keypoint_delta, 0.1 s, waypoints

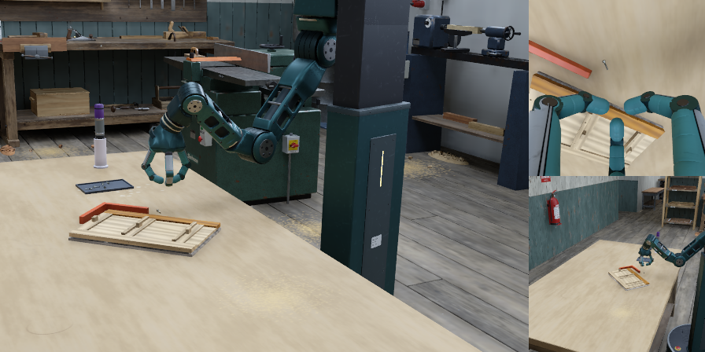R -238 505 1784, 1 100 -1, 95 -1 -30, 21, tips 0 -20 136, 16 9 136, -16 9 136. Base. Camera 593, 1 26 97, 100 -3 0

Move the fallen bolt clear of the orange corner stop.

R495504502513500497490500499t500505498i493496496m507496496 B500500500
